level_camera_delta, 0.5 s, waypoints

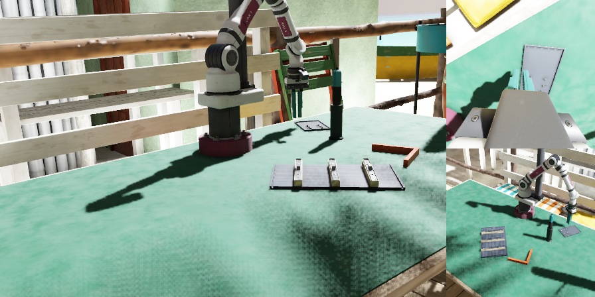R 259 348 1717, 1 100 0, 99 -1 10, 9. Camera 396, -1 26 96, 100 5 0

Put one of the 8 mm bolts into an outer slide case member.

R507524485500500501501
